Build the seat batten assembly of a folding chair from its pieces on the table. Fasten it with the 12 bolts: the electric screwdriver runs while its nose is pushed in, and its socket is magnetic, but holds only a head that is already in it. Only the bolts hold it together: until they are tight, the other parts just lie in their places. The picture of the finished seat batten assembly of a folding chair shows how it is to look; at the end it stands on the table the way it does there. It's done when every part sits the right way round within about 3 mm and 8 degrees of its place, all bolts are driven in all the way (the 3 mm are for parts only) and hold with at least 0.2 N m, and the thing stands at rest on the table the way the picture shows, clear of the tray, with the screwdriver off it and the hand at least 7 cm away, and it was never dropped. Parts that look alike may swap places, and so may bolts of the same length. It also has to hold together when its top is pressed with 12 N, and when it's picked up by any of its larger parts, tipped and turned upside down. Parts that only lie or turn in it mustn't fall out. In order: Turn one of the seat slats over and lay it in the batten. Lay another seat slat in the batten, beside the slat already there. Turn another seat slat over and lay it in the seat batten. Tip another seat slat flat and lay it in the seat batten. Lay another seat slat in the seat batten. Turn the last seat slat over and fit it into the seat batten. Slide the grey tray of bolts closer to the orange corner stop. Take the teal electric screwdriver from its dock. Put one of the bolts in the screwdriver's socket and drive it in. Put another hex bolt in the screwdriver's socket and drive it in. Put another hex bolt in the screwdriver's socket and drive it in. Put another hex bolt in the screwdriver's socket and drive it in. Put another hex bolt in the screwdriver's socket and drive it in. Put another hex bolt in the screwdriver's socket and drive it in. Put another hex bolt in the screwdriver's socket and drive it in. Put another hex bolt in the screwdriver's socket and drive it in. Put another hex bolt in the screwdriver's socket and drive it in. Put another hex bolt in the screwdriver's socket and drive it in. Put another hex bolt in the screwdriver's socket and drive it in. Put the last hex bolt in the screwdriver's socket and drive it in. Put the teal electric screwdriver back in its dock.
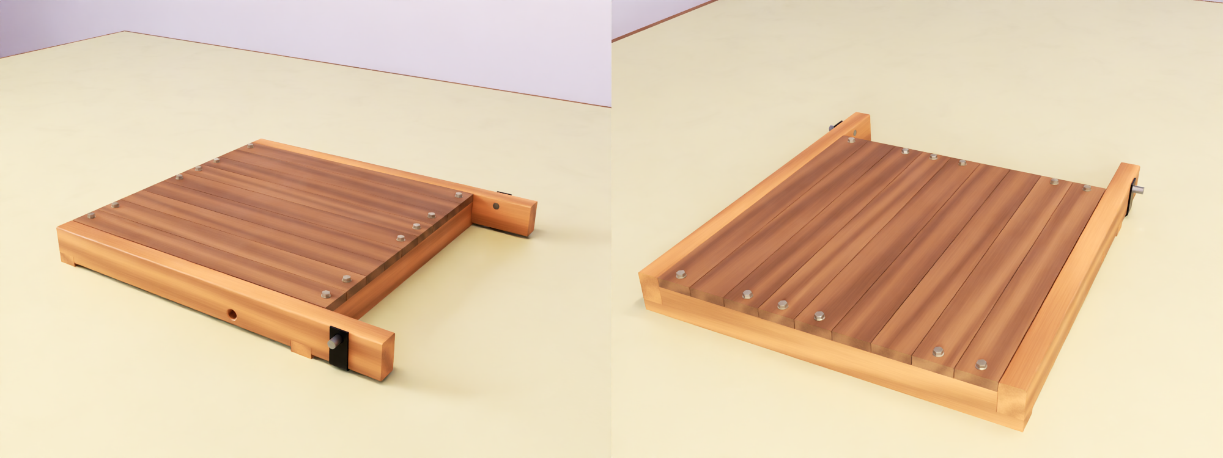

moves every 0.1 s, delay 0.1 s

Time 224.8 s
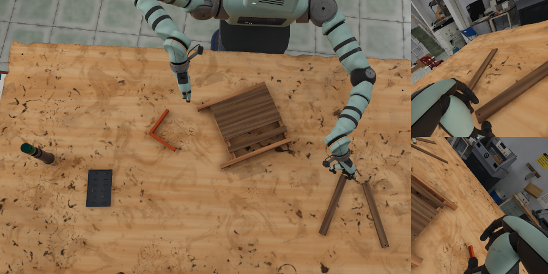C576 R484810371502600500512500401020t513517591i514562591m506537562e442768458 L635856302487595471409500542022t514485591i513437592m505464562e652821392

L511516488
L510517489
L508516492
L505514496
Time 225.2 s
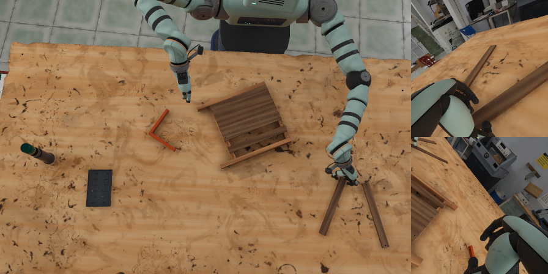C576 R484810371502600500512500401020t513517591i514562591m506537562e442768458 L639865296487595472409500542022t514485591i513437592m505464562e648824391

L502511499
L500506501
L500502502
Li500499500
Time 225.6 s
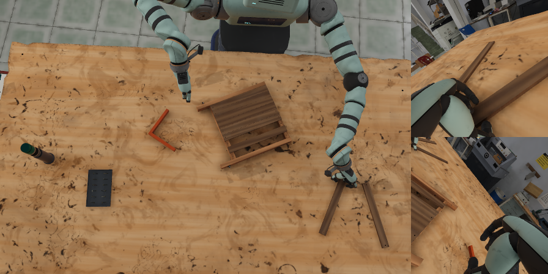C576 R484810371502600500512500401020t513517591i514562591m506537562e442768458 L639868296487595471409501542021t514485591i514437592m505464562e647826391

hold
Lt500496500i500504500
Li500503499
Lt500492499i501507498m500500498
Lt501489497i502511496m500500497
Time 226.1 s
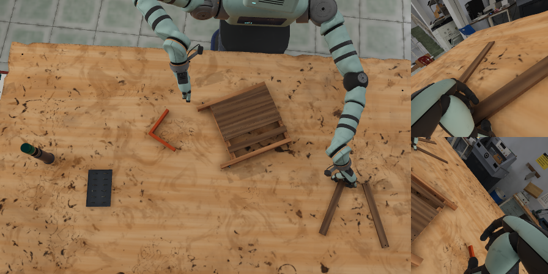C576 R484810371502600500512500401020t513517591i514562591m506537562e442768458 L639868296487595471409501542018t514482590i514440591m505464562e647826391

Lt501489497
L501499501i501508498m500500497
Lt500490497i501509497
Lm500500497
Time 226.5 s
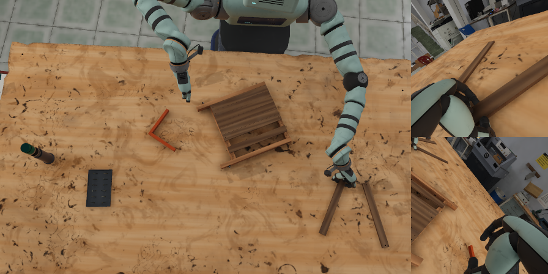C576 R484810371502600500512500401020t513517591i514562591m506537562e442768458 L639868296487595471409500542012t514478590i514443590m505463558e647826390

L501500503t501489497i502510497
L503499507m500500497e504498501
L506499512501499499500
L509499519502500499500t500489496i501510496m500500498
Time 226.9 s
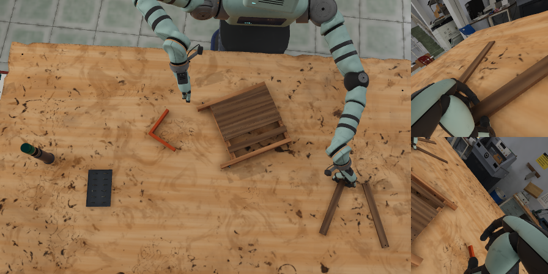C576 R484810371502600500512500401020t513517591i514562591m506537562e442768458 L640868297488595471409501542012t515478590i515443591m505463555e650825392

L511498524503500499500m500499498
L513497527505500498500
L513497528507500497500
L512497528509500496500
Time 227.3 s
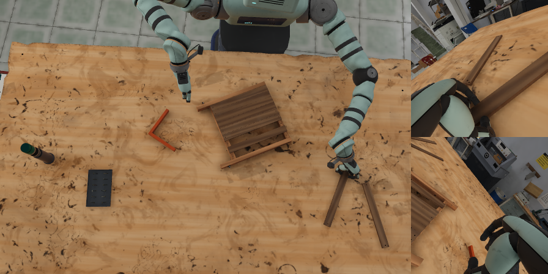C576 R484810371502600500512500401020t513517591i514562591m506537562e442768458 L645868308490597476409501542012t515478591i514443591m505463553e660825398

L511497527511500496500
L511497525512500495500
L510497522511500495500
L507497515509500496500
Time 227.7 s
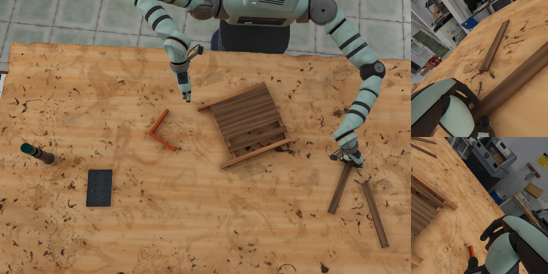C576 R484810371502600500512500401020t513517591i514562591m506537562e442768458 L650867319497600491409501542012t514478590i514443591m505462553e665823401

L504498509506500498500t500493497i501507497
L501498505503500499500t500498500i500502500
Lt500501500i500499500
Lt500502500i500498500
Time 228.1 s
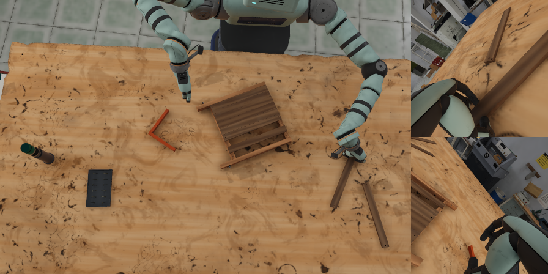C576 R484810371502600500512500401020t513517591i514562591m506537562e442768458 L652867322500600498409501542013t514478591i514443591m505462553e665822401

Lt500502500
Lt500503501i500498500
Lt499505500i499495500m500501502
Lt499505500m500500505
Lm500500505
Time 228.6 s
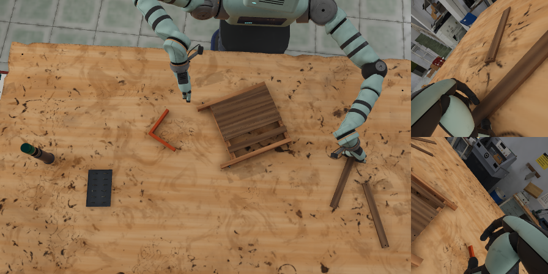C576 R484810371502600500512500401020t513517591i514562591m506537562e442768458 L652867322501600499409501542020t514483591i514438591m505463554e665822401

Lm500500505
L499499500m500500504
L498499496m500500504
L495498491
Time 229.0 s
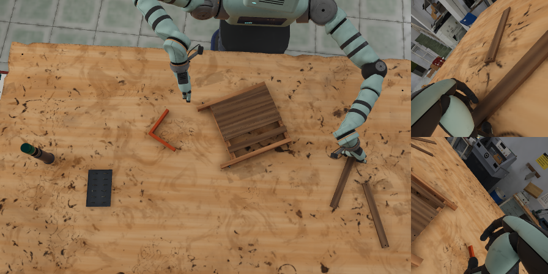C576 R484810371502600500512500401020t513517591i514562591m506537562e442768458 L652867322501600499409501542023t513485591i513436591m505463560e664822400

L491498484
L488499479
L487499475
L488498474
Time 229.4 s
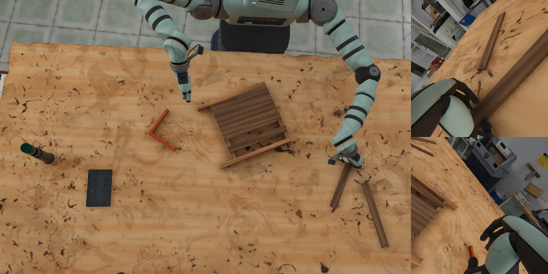C576 R484810371502600500512500401020t513517591i514562591m506537562e442768458 L648867314500600499409501542023t513486591i513436591m505463562e653823393

L488498475
L489498479
L492498486
L496498492
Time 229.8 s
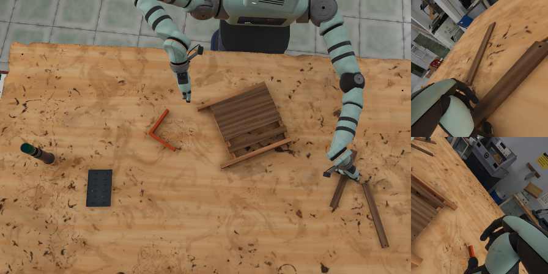C576 R484810371502600500512500401020t513517591i514562591m506537562e442768458 L643867303500600500409500542023t513486591i513436591m505463562e637822387

hold
hold
L500498502
hold
